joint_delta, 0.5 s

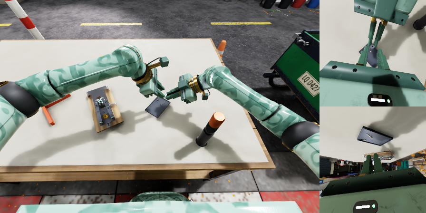R joints 56 33 -54 93 105 -67 140, 541 -45 87, 13 77 -63, -98 -1 -21, 8. L joints 80 25 -77 98 93 -76 -1, 531 -12 125, 19 -49 -85, -98 -1 -21, 25. Torso joints 260. Base. Camera 172 -1 525, 58 -1 -81, -1 -100 0

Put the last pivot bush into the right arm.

R500500500500500500500492 L475473498460472528473500
